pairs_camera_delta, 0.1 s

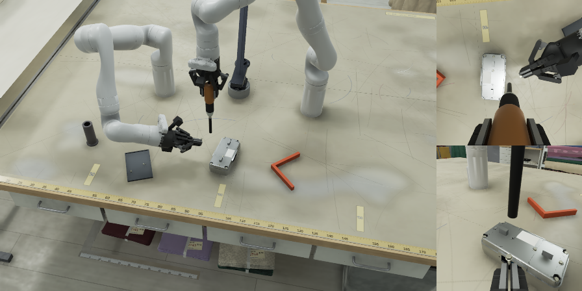R -87 -14 1719, 89 13 43, 25 65 -71, 2. L -31 -187 1560, 1 70 71, -96 -19 21, 36. Camera 1328, -1 -69 -72

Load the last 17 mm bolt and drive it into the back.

R: position x=+19 y=-6 z=+1 rotation rx=+3.5 ry=+1.6 rz=+0.9 grip=-2 | L: position x=-6 y=-1 z=+6 rotation rx=+0.0 ry=+3.0 rz=+3.1 grip=-36
